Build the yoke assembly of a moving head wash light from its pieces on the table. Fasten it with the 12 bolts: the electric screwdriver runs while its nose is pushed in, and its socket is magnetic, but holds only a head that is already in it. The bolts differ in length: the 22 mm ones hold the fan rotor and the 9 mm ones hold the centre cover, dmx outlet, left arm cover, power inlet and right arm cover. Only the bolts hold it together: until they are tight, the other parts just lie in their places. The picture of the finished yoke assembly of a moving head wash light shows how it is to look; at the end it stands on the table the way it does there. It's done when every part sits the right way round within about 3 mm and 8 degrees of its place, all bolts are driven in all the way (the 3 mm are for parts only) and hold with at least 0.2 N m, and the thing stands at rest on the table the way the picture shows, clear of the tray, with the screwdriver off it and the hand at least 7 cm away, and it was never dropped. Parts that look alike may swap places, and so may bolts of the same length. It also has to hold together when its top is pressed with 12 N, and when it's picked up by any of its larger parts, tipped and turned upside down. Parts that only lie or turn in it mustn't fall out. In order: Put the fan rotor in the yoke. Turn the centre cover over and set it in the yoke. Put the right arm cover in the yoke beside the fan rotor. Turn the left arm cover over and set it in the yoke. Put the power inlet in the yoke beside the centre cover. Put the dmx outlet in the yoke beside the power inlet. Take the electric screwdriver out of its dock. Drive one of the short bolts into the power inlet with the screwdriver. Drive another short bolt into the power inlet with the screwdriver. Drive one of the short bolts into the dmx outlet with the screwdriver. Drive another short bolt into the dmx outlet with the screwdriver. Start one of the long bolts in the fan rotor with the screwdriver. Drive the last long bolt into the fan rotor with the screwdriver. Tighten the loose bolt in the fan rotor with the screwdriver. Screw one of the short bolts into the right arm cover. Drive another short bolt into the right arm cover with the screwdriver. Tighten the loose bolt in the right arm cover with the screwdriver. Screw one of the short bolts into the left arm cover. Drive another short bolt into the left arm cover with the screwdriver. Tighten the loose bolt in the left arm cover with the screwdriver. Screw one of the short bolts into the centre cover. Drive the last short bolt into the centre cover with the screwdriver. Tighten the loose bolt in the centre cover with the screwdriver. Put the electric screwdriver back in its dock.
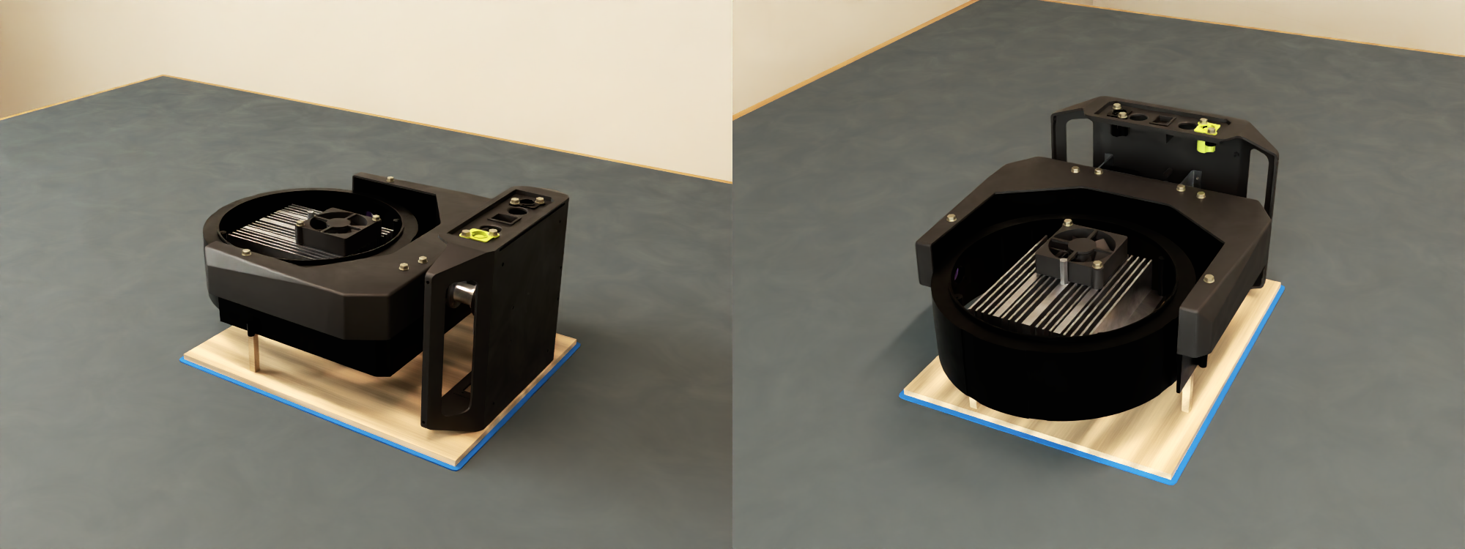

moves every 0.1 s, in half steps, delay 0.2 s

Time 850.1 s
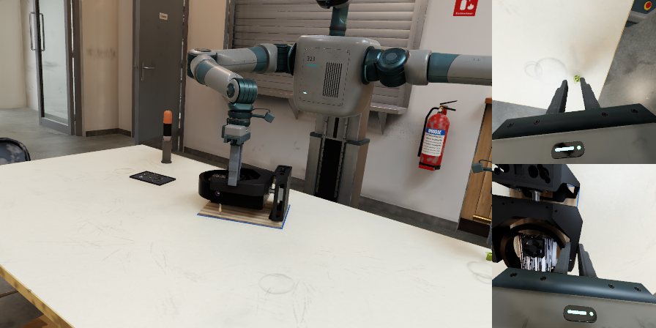C515 R499589527498600495477495403018e463508606 L676608490498600500530500595031e718492548

hold
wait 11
R501498503
R501498503499500502500
hold
R501500503
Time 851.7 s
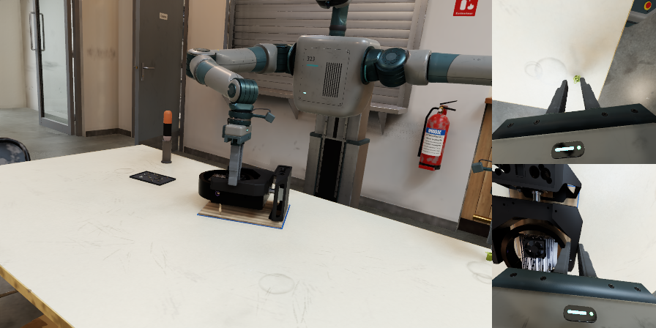C515 R499589528498600494476494403018e463508607 L676608490498600500530500595031e718492548

R501500503499500502500
R501502503
hold
R499502502
R499504502
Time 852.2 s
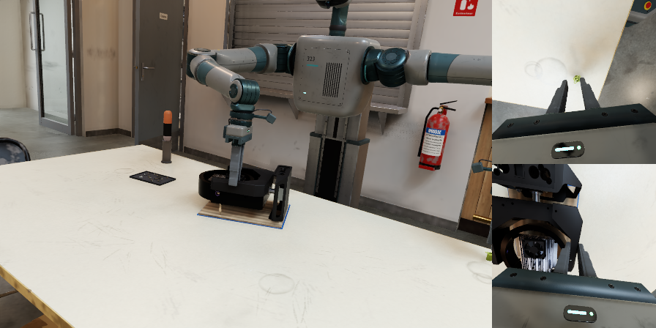C515 R500590528497600494476493403018e463508607 L676608490498600500530500595031e718492548

R499506502
hold
hold
hold
hold
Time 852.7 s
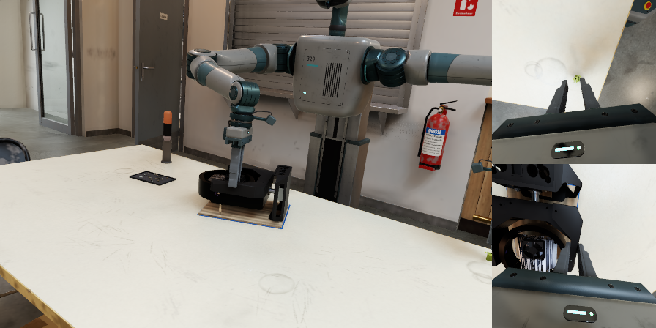C515 R500591528496600494476493403018e463509607 L676608490498600500530500595031e718492548

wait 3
R501498503
R501500503502500501500
hold
R499500502503498499500
R499500502
R501500503
R501500503503500499500
R500500504
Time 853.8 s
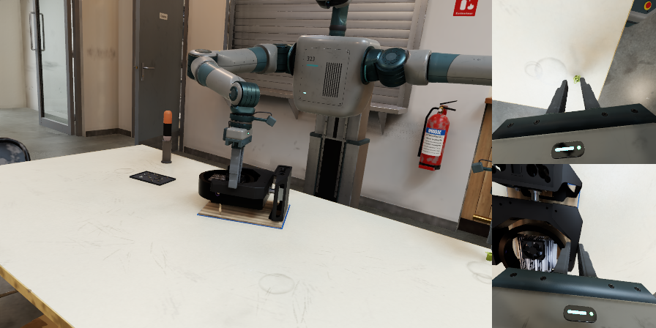C515 R500592527497600495477495403018e464509606 L676608490498600500530500595031e718492548

R500500504503500499500
R500500504
R501500503
R501500503501500498500
hold
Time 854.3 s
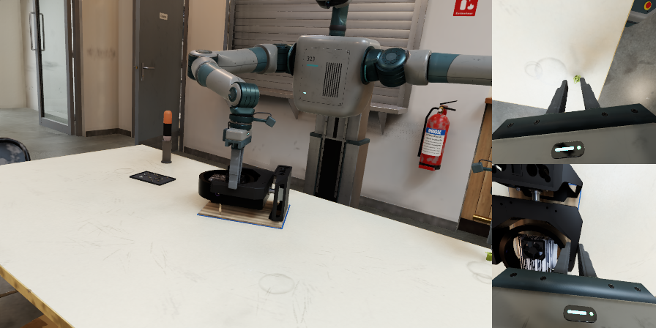C515 R500592528497600497477496403018e465509605 L676608490498600500530500595031e718492548

R501500503503498499500
hold
hold
hold
hold
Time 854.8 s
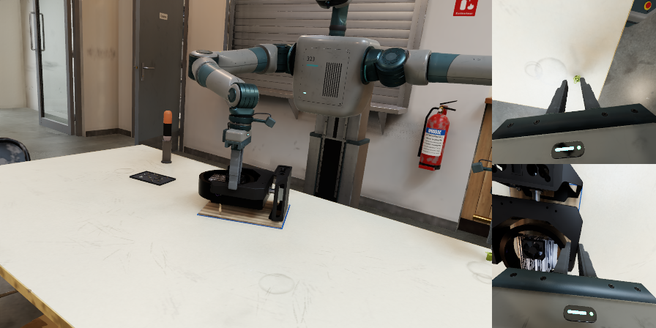C515 R500592528497600498478498403018e465509605 L676608490498600500530500595031e718492548

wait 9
R501498503500500500508
hold
hold
hold
hold
R499498502503500499500
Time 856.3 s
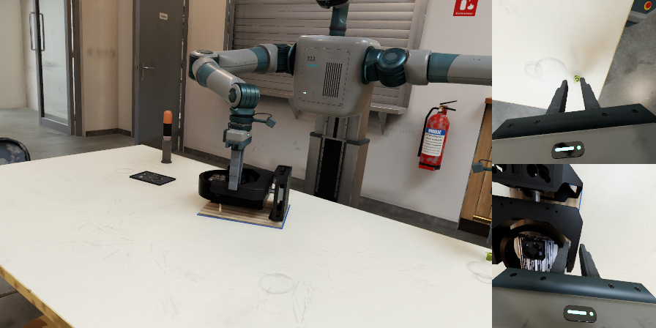C515 R500592528497600498478498403026e465509605 L676608490498600500530500595031e718492548

R498498499505500498500
R499496497505500498500
R499496497505500498500
R496498498505500498500
R496498500504500500500
hold
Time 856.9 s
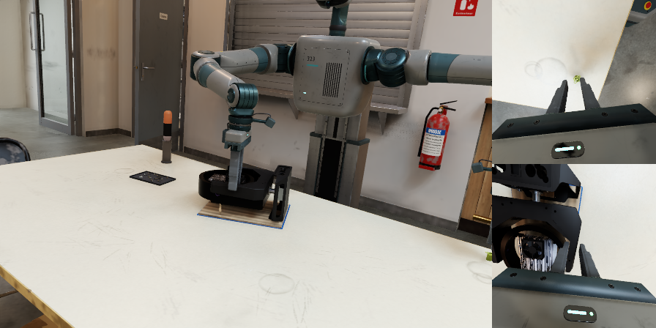C515 R500592527499600502478501402026e468510603 L676608490498600500530500595031e718492548

R501498503502500501500
R500498504
R502498505
hold
hold
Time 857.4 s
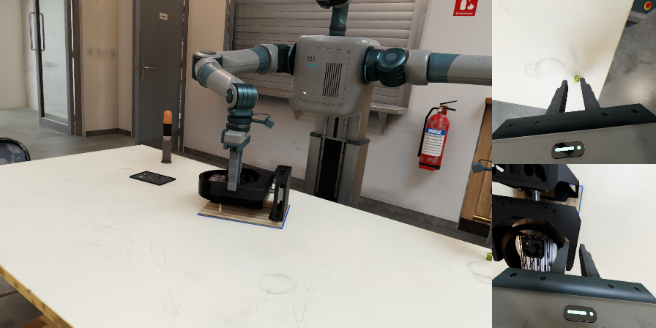C515 R499592527499600504478504403026e469510602 L676608490498600500530500595031e718492548

R498498504
hold
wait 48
L500500504
L499506506499500497500
L500516509
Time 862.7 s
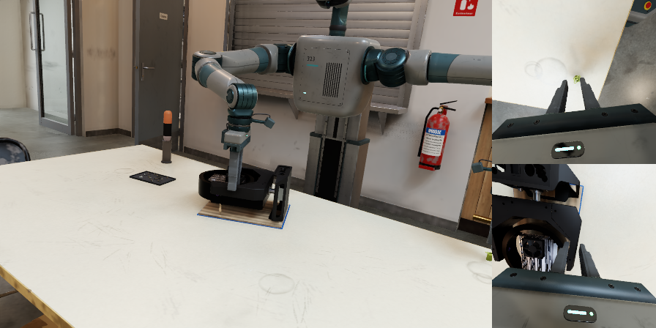C515 R499592527499600504478504403026e468510602 L676608490498600500530500595031e718492548

L501524512501502498500
L503524512
L501520512
L502512510
L501506507
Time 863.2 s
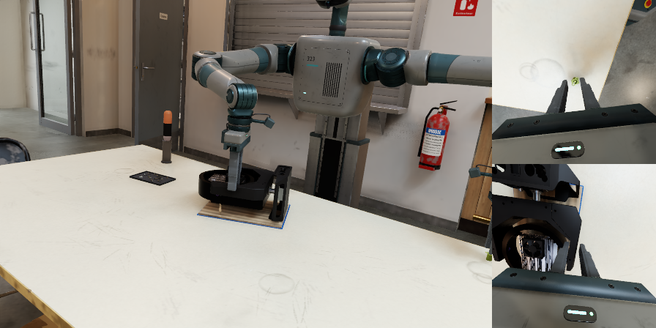C515 R499592527499600504478504403026e468510602 L676613492500600501531500595031e718494547

hold
L499498502
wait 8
L499500502
L499502502
L499504502
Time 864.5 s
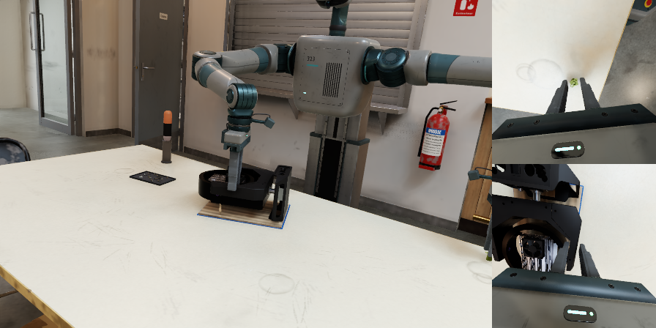C515 R499592527499600504478504403026e468510602 L677614493500600501531500595031e717494547

hold
L502502501
L501502503498500499469
L501502503
hold
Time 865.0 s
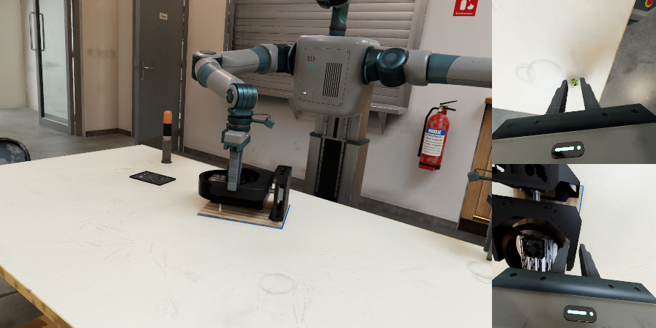C515 R499592527499600504478504403026e468510602 L677615492500600500531500595026e717495547

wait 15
R501496503 L499498502
R500486504 L501490503
R500470504 L501476503
R497452503 L498454504500502500500
R493438501 L491438505499504502500
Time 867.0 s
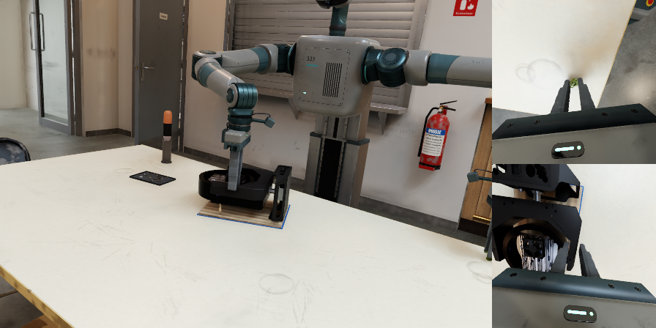C515 R499591527499600504478504403026e468509602 L677614492500600500531500595020e717494547

R479442497500502500500 L474436508499508502500
R464452492500504500500 L457444511499514502500
R440468486500508500500 L429458521499524502500
R422480482500510500500 L403468529497532503500
R417484495499512502500 L381470534497538503500
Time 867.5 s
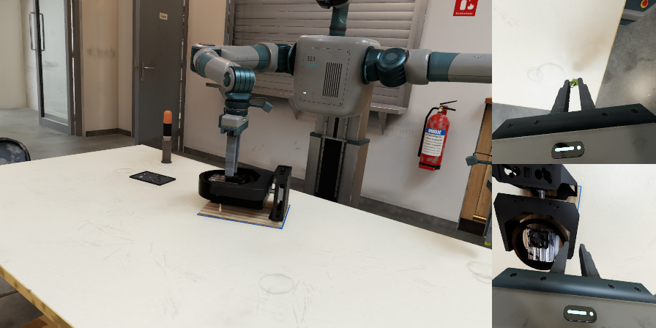C515 R494580526499600504476503403026e467503603 L671603494499600499538501593020e719490550

R425486514501512503500 L369466537496542505500
R442486546501512503500 L367466541496542505500
R455488570501512503500 L370472544496542505500
R463492600499514502500 L372474545496542505500
R467496621499514502500 L374474546496544505500e454554451
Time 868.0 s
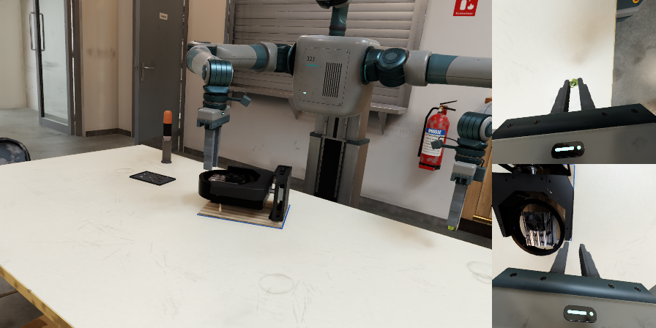C515 R480578529498600505467504406026e460501609 L645596501496600497563505577020e715496544

R469500635499514502500 L372470545496544505500
R469502640501514503500 L371468542496544505500
R468502639502516501500 L372470541497542503500e425560437
R465500636502516501500 L372472541497542503500
R467496635502516501500 L369472542495542502500
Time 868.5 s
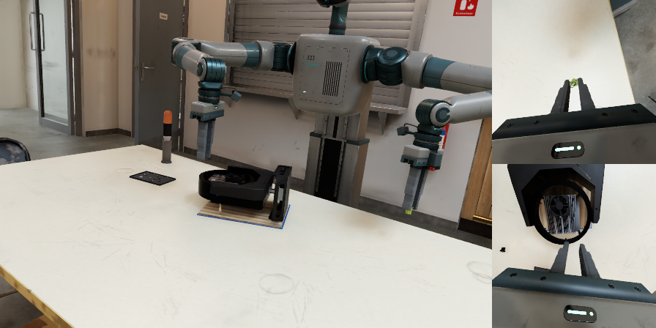C515 R473578556496600504458502409026e443499631 L618591510492600496584509553020e705508534

R474498635502516501500 L369468542494544504500
R483504635504516502500 L371466542492544503500
R490514634504516502500 L374466540492544503500e382542440
R498526631504514502500 L373466537490542502500
R505536630502514501500 L369466533490542502500
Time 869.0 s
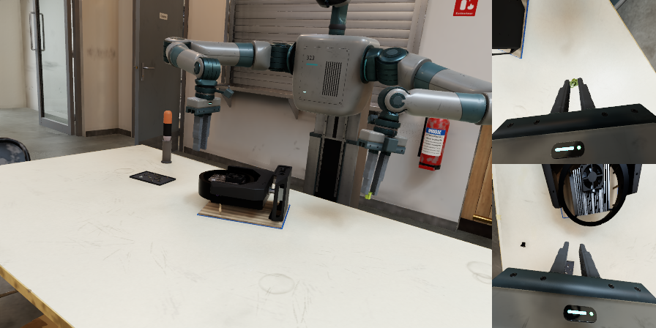C515 R468578581495600505448501414026e434499651 L593585518489599495596512527020e688518523

R514548625501516503500e485522592 L368466534492542503500
R521560622501516503500 L368466539492542503500
R530570617501516503500 L368470543490542502500
R536576613502514501500 L367474545490542502500
R537576607502514501500 L375474544490542502500
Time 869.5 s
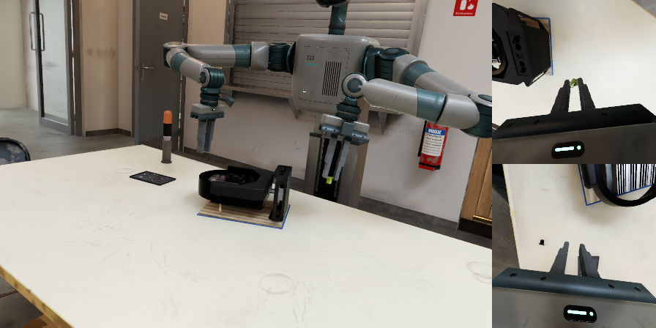C515 R470589609494600506438501421026e430504675 L563578526485599492599514492020e655524511

R537570598500514500500 L386472543492538503500
R532562585499512502500e504534548 L406476537492534503500
R526552569499510502500 L423480529495528502500
R518538552 L445496519497520503500
R512524536502506501500 L461510513497514501500
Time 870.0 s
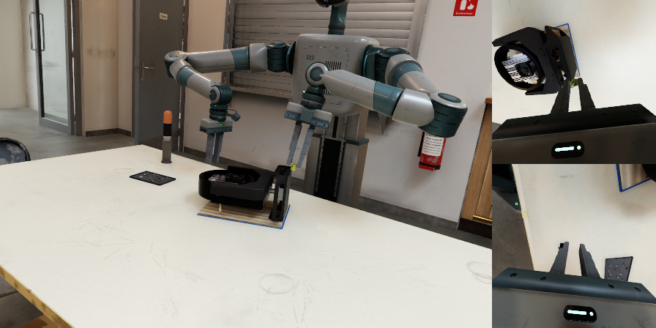C515 R477604629493600506431500428026e430513688 L540573534482598491593514465020e629525509

R508512521 L479520508
R506502511500502500500 L490522507499504502500
L497516501
R502498501 L502508501
hold
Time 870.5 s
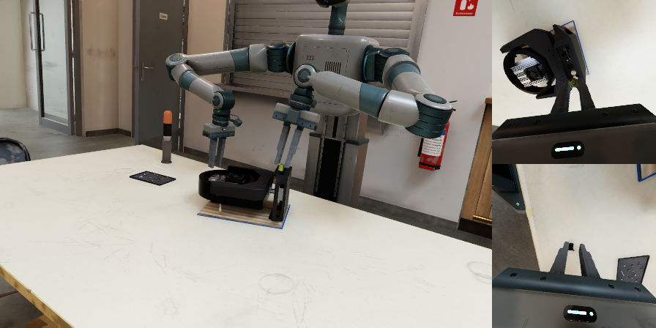C515 R478607634493600507429500429026e431515691 L534576536480598491590514459020e624527510

hold
hold
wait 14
L502502501
L503506499502502501500
L504508500
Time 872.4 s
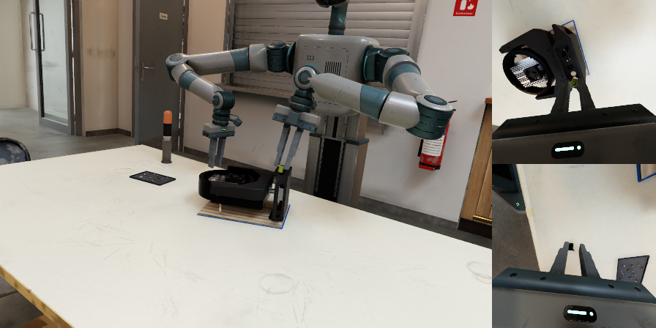C515 R478607634493600507429500429026e431515691 L534577536480598491590515459020e624527510

L504508500
L504506500501500503500
L504506500
L503504499
hold
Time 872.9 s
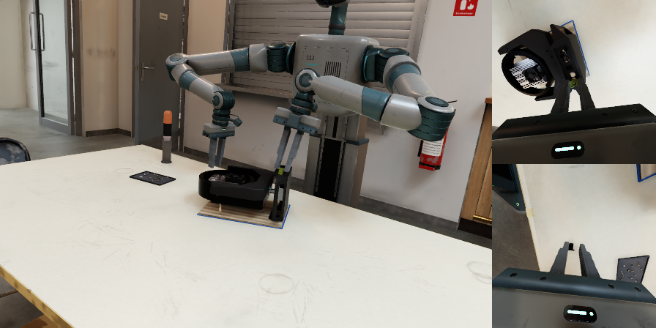C515 R478607634493600507429500429026e431515691 L535579536479598492590516459020e626528510

L502502501
L502498501
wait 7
L502500501
hold
L504500502
L505500502
L507500503
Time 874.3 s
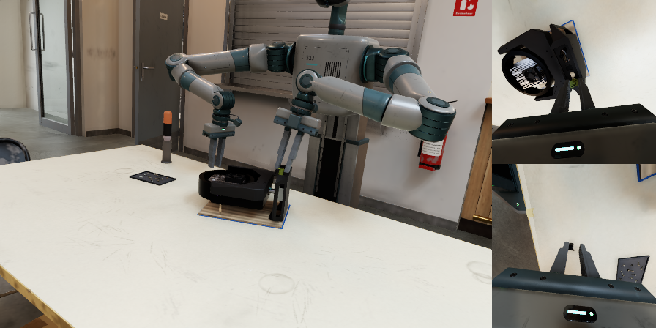C515 R478607634493600507429500429026e431515691 L535579536479597492590516459020e626528510

L507500503501502498500
L505498502502502495500
L504500502504500491500
L504500502506500487500
L504500502506500487500
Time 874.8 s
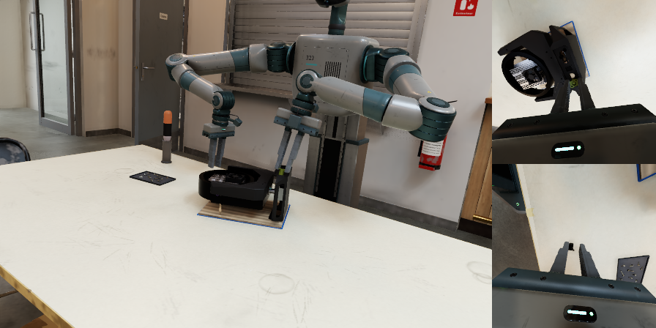C515 R478607634493600507429500429026e431515691 L535579536481598494590515458020e626528510

L504500502506500487500
L502500501506500487500
L502500501506500487500
L504500502506500487500
L504500502505500489500
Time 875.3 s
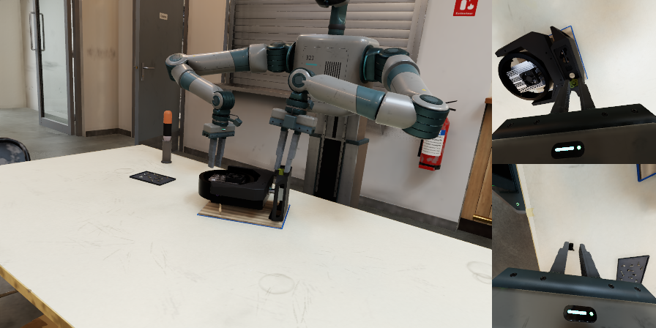C515 R478607634493600507429500429026e431515691 L535579536490599498591508459020e620527510

L504500502505500489500
L504500502504500491500
L502502501503500493500
L502502501
L502502501
